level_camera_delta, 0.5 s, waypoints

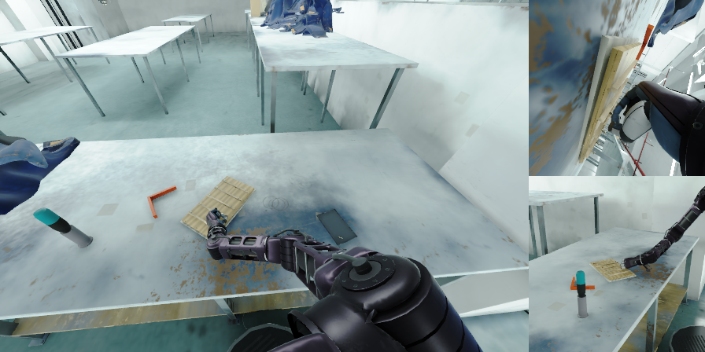R -176 658 437, 36 39 85, -93 6 37, 0, tips 15 34 90, 16 44 92, 6 37 60, -8 34 53, -18 33 48. Base. Head -34 44. Camera 694, 0 70 71, 100 0 0

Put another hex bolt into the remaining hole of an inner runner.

R501502499t500499500i500498499m500500500r500500500l500500500 B500500500
